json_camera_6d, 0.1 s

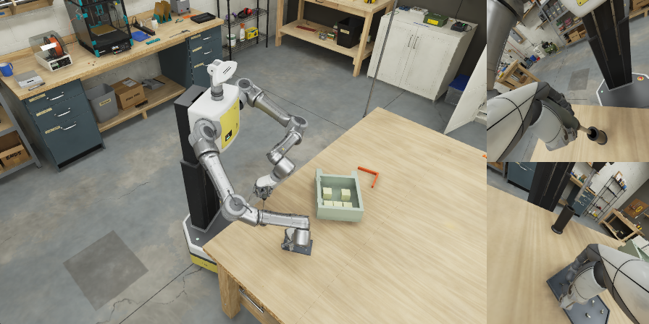R 237 431 1792, 1 74 68, -16 -66 73, 1, tips 18 38 122, 19 64 124, 7 47 80, -11 44 72. L 107 167 1761, 8 75 65, 99 0 -12, 22, tips 15 -31 133, 25 -69 135, 7 -69 134, -11 -46 61. Base. Camera 1554, -1 -74 -68
{"right": {"position": [0.237, 0.431, 1.792], "rotation": [-0.987, 0.117, -0.113, -0.162, -0.665, 0.729], "gripper": 0.001, "thumb": [0.018, 0.038, 0.122], "index": [0.019, 0.064, 0.124], "middle": [0.007, 0.047, 0.080], "ring": [-0.011, 0.044, 0.072]}, "left": {"position": [0.107, 0.167, 1.761], "rotation": [0.090, -0.657, 0.749, 0.992, -0.004, -0.122], "gripper": 0.022, "thumb": [0.015, -0.031, 0.133], "index": [0.025, -0.069, 0.135], "middle": [0.007, -0.069, 0.134], "ring": [-0.011, -0.046, 0.061]}, "base": [0.000, 0.000, 0.000]}

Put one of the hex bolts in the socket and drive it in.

{"right": {"position": [0.232, 0.438, 1.799], "rotation": [-0.987, 0.117, -0.112, -0.162, -0.665, 0.730], "gripper": 0.001, "thumb": [0.017, 0.038, 0.123], "index": [0.019, 0.064, 0.124], "middle": [0.007, 0.047, 0.080], "ring": [-0.011, 0.044, 0.072]}, "left": {"position": [0.107, 0.166, 1.760], "rotation": [0.090, -0.657, 0.749, 0.992, -0.004, -0.122], "gripper": 0.007, "thumb": [0.013, -0.067, 0.118], "index": [0.023, -0.052, 0.129], "middle": [0.006, -0.054, 0.127], "ring": [-0.011, -0.046, 0.061]}, "base": [0.000, 0.000, 0.001]}
